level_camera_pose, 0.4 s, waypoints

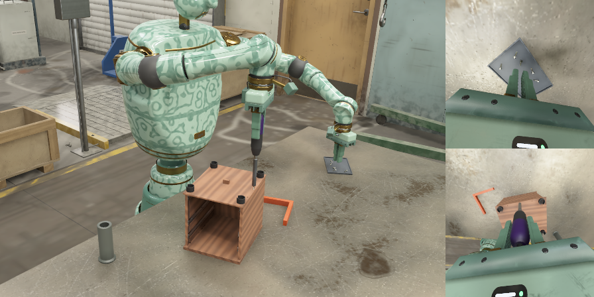R 106 452 1153, 0 100 0, -34 0 -94, 31. L 478 765 1685, -1 100 0, -56 0 83, 8. Base. Camera 809, 1 40 92, 100 -3 0
R526613538500600500466500406031 L619691671499600500444500583008 B500500500

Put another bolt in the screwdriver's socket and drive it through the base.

R526612538499600500466500406021 L619691671499600499444500583009
